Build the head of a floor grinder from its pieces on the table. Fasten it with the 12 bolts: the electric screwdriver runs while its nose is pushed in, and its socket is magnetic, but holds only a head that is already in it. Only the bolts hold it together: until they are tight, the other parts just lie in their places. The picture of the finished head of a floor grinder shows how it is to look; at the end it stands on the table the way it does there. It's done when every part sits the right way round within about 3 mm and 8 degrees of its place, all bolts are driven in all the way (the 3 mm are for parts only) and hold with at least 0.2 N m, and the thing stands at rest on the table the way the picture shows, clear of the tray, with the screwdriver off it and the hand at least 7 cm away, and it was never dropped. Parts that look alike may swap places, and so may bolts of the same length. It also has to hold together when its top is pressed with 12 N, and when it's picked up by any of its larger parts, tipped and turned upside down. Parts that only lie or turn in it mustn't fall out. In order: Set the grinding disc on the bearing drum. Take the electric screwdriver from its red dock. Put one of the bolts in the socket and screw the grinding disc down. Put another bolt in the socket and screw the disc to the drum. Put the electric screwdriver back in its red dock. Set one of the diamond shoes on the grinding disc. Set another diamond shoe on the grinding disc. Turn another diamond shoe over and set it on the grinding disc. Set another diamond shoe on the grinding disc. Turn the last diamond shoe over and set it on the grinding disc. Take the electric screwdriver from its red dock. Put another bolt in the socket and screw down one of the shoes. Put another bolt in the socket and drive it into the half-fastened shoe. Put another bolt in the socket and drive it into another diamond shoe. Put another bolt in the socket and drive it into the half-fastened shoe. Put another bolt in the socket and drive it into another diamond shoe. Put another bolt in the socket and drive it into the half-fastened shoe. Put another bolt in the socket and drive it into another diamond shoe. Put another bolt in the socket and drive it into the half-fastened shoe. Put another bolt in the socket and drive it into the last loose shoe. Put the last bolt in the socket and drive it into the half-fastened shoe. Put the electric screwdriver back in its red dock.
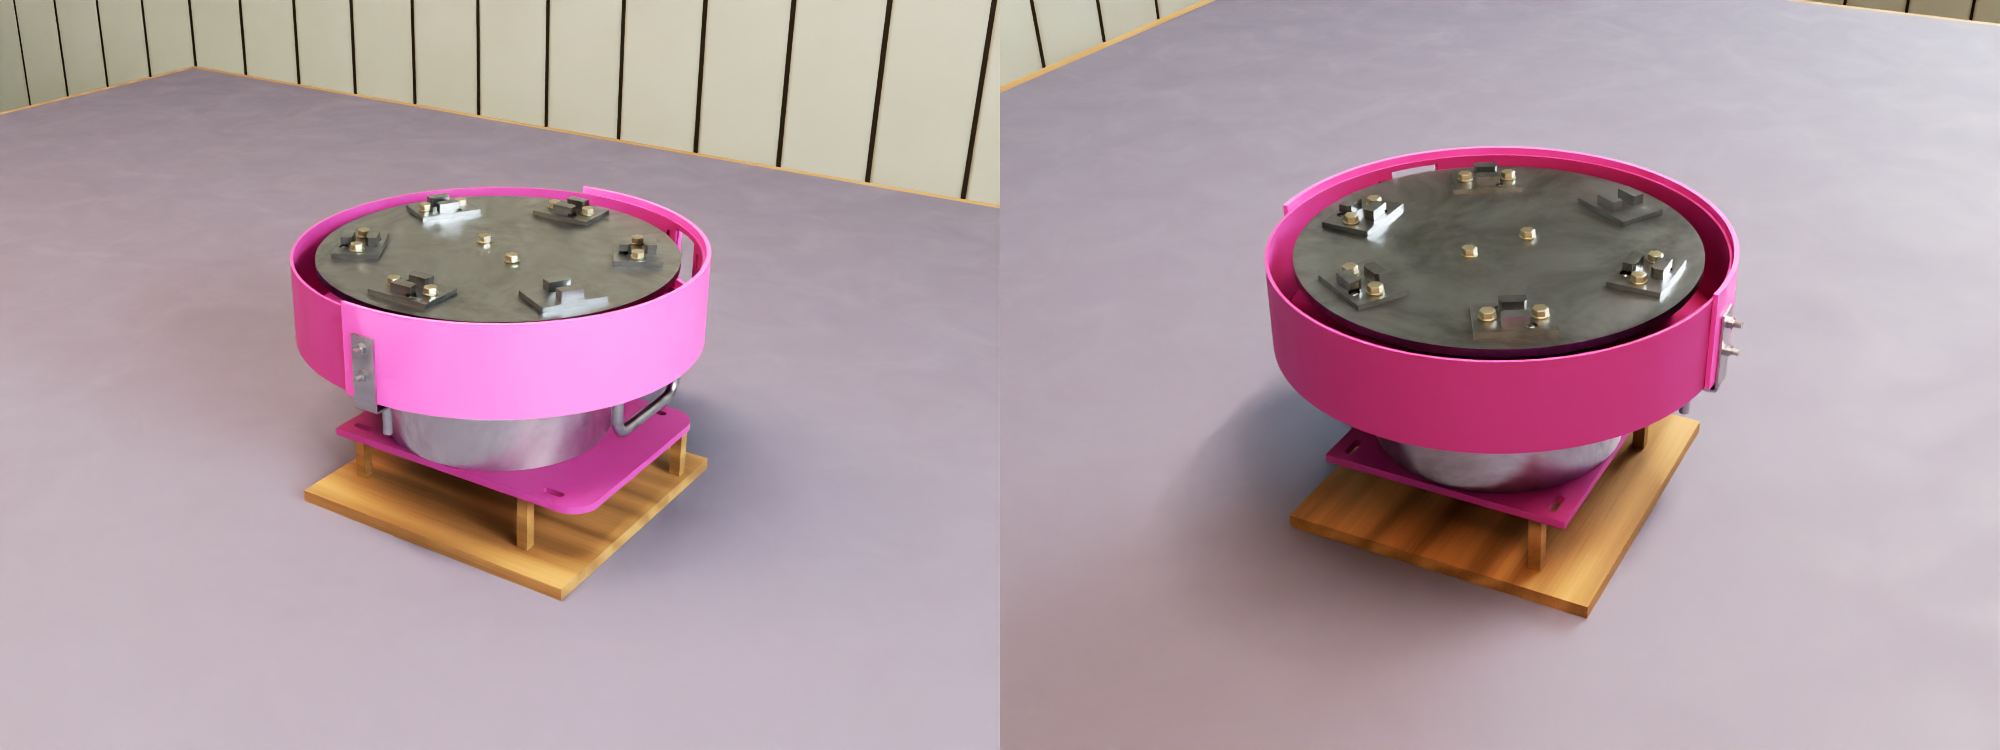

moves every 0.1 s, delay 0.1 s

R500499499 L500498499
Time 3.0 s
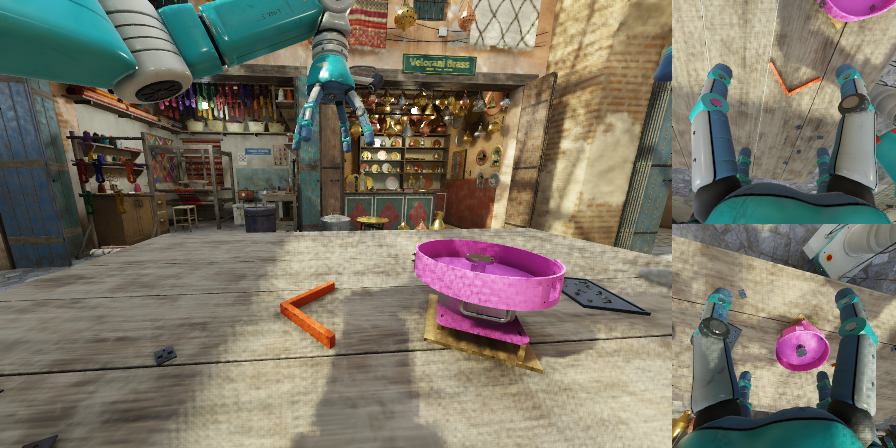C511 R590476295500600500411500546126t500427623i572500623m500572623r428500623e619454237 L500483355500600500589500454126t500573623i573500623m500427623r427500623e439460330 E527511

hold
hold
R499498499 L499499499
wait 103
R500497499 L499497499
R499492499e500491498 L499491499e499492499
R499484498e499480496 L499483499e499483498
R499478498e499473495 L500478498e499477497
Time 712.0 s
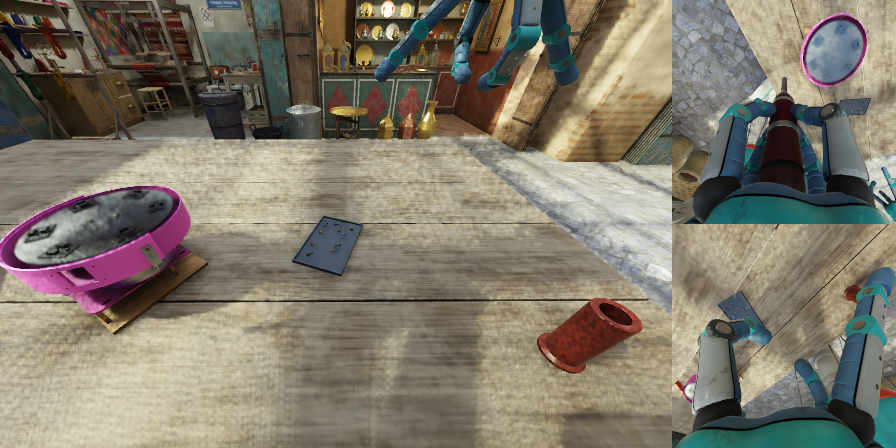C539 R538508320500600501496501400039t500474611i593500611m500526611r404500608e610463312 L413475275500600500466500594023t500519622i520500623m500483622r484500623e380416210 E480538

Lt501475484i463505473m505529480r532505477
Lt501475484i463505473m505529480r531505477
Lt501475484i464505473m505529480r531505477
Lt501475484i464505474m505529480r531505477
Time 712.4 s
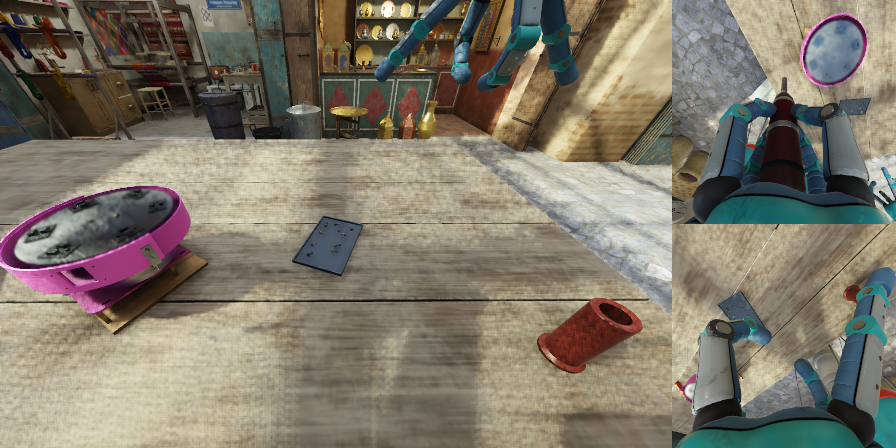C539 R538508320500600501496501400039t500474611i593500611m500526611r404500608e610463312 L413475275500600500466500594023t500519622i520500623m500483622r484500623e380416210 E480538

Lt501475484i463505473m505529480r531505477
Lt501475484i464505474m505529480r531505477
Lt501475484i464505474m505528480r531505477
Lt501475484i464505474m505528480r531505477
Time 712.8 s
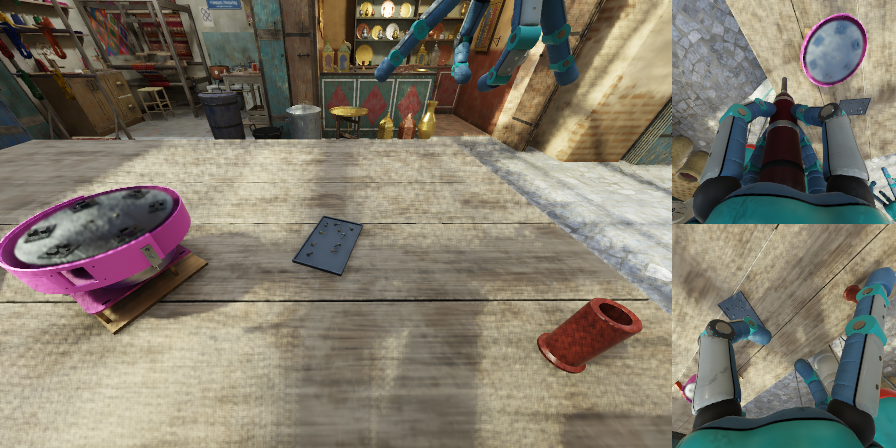C539 R538508320500600501496501400039t500474611i593500611m500526611r404500608e610463312 L413475275500600500466500594023t500519622i520500623m500483622r484500623e380416210 E480538

Lt501475484i464505473m505528480r531505477
Lt501475484i464505473m505528480r531505477
Lt501475484i464505474m505528481r531505477
Lt501475484i464505474m505528481r531506477
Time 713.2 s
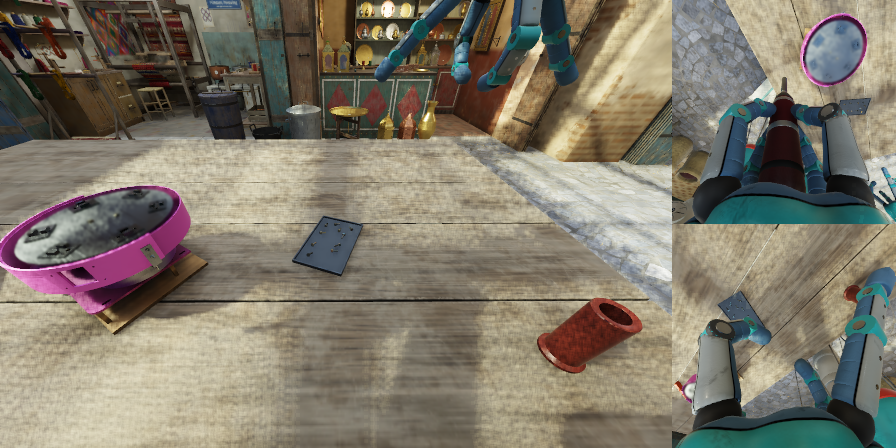C539 R538508320500600501496501400039t500474611i593500611m500526611r404500608e610463312 L413475275500600500466500594023t500519622i520500623m500483622r484500623e380416210 E480538

Lt501475484i464505474m505528481r531506477
Lt501475484i464505474m505528481r531506477
Lt501475484i464505474m505528481r531506477
Lt501475484i464505474m505528481r531506477
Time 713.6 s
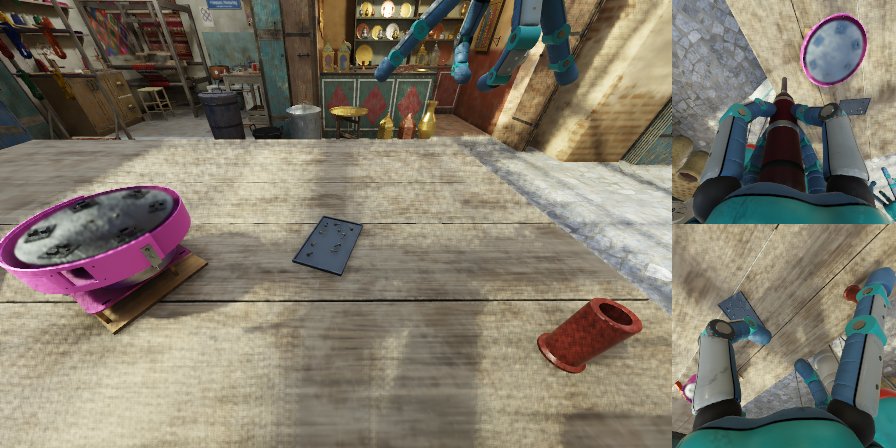C539 R538508320500600501496501400039t500474611i593500611m500526611r404500608e610463312 L413475275500600500466500594023t500519622i520500623m500483622r484500623e380416210 E480538

Lt501475484i464505474m505528481r531506477
R500498499 Lt501475484i464505474m505528481r531506478
R498497500500501500500 Lt501475484i464505474m505528481r531506478
R494497502500503499500t500501499m500499499 Lt501475484i464505474m505528481r531506478
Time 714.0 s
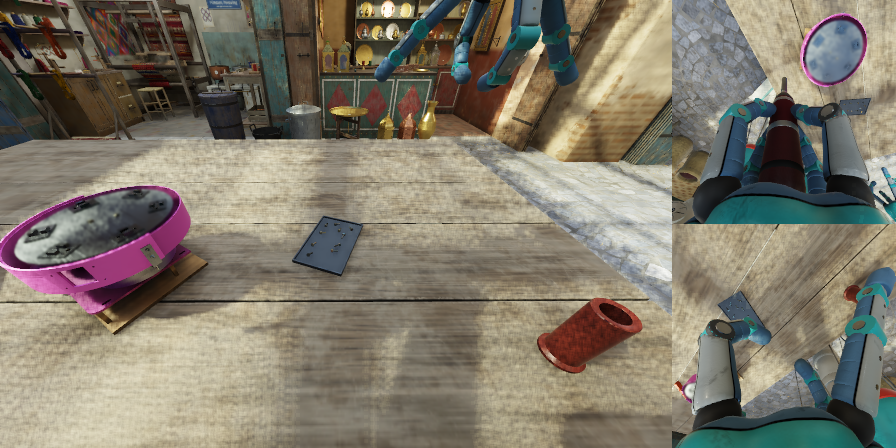C539 R538508320500600501496501400039t500474611i593500611m500526611r404500608e610463312 L413475275500600500466500594023t500519622i520500623m500483622r484500623e380416210 E480538

R487503503500506498500t500503499i501500499m500495498r503500503 Lt501475484i464505474m505528481r531506477
R478512505500510498500i499500501r505500504 Lt501475484i464505474m505528481r531506478
R470524506500513497500t500503499i497500502r505500504 Lt501475484i464505474m505528481r531506478
R467532507500515496500i497500502m500497499r505500504 Lt501475484i464506474m505528481r531506478
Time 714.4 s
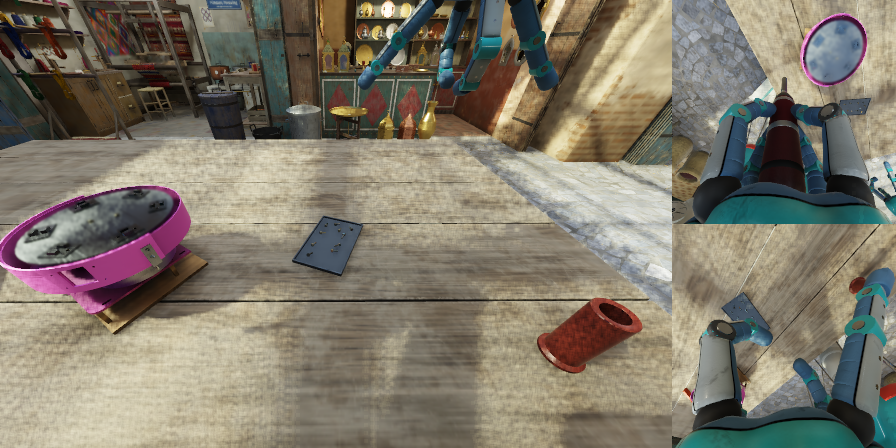C539 R532511322503600500487501401034t500476610i593500612m500523610r405500610e603465316 L413475275500600500466500594023t500519622i520500623m500483622r484500623e380416210 E480538

R466536508501516496500t500502499i497500502r505500504 Lt501475484i464506474m505528481r531506478
R466535509502516497500i495500503m500498500r505500504 Lt501475484i464506474m505528481r531506478
R466533509501516497500t500502500i495500504m500498500r505500504 Lt501475484i464506474m505528481r531506478
R466533510501516496500i495500503r503500502 Lt501475484i464506474m505528481r531506478
